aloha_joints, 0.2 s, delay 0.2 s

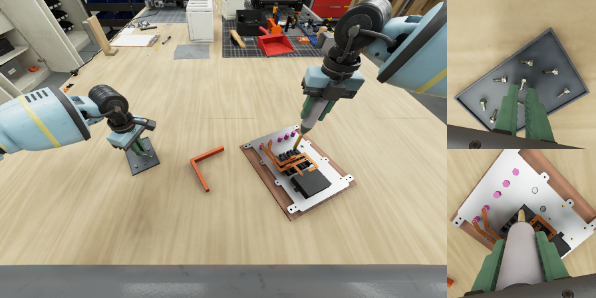R joints 125 42 -86 90 -86 97 57, 563 -248 195, 0 0 -100, -16 -99 0, 36. L joints 109 46 -91 87 -97 80 -66, 565 296 28, 0 0 -100, -96 30 0, 10. Torso joints 369. Base. Head 0 52. Camera 203 0 503, 61 0 -79, 0 -100 0
[1.898, 0.811, -1.590, 1.519, -1.700, 1.403, -1.150, 0.09, 2.179, 0.737, -1.509, 1.563, -1.501, 1.688, 0.996, 0.33, 0.369, 0.000, 0.000, 0.000, -0.001, 0.909]

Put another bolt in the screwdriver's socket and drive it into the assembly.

[1.898, 0.811, -1.590, 1.519, -1.700, 1.403, -1.151, 0.09, 2.174, 0.740, -1.509, 1.566, -1.503, 1.683, 0.997, 0.18, 0.369, 0.000, 0.000, 0.000, -0.001, 0.909]
